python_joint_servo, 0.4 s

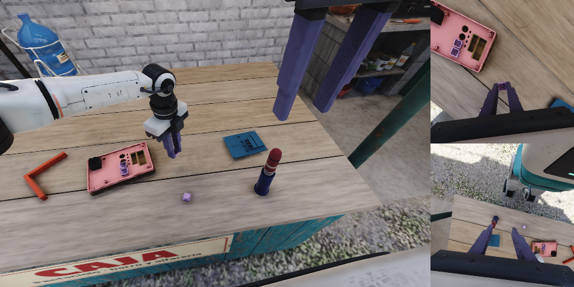R joints 134 44 -92 113 -49 104 -111, 322 -174 395, 0 -1 -100, -6 100 -1, 54. L joints 89 7 -106 63 -84 77 103, 543 44 70, -1 3 -100, 75 -66 -2, 22. Torso joints 344. Base. Camera 146 -16 550, 64 -13 -76, -20 -98 0
right.servo_j([2.338, 0.773, -1.612, 1.964, -0.864, 1.810, -1.938])
right.gripper.move(0.054)
left.servo_j([1.562, 0.128, -1.847, 1.093, -1.464, 1.344, 1.799])
left.gripper.move(0.022)
torso.move(0.344)
base.move(0.000, 0.000, 0.000)

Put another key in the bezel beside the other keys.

right.servo_j([2.189, 0.649, -1.692, 2.029, -1.018, 1.588, -1.930])
right.gripper.move(0.025)
left.servo_j([1.617, 0.276, -1.853, 1.126, -1.460, 1.435, 1.406])
left.gripper.move(0.000)
torso.move(0.347)
